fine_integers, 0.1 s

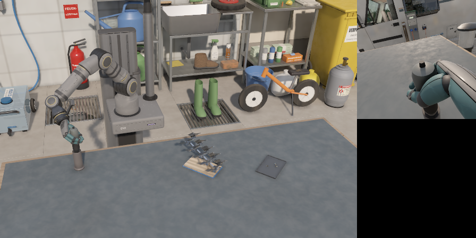R 482 -266 916, 33 74 -59, 89 -46 -7, 0, tips 13 31 103, 17 46 104, 4 43 104. Base. Camera 1892 -239 1843, -82 24 -52, 28 96 1
48161,-26604,91586,-20792,-12123,-10018,34,1336,3135,10262,1705,4601,10387,399,4258,10362,0,0,0

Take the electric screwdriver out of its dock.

48218,-26665,91912,-20803,-12126,-10022,0,1332,3703,10114,1706,4302,10282,413,4168,10331,3,4,0
